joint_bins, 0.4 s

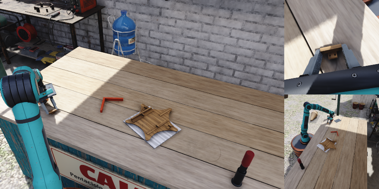R joints -46 13 108 -14 93 -20, 480 360 786, -20 -56 -80, -94 34 0, 47. Base. Camera -267 -566 1732, 73 32 -61, 41 -91 2

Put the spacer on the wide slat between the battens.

130 124 132 132 115 126 102 128 128 128
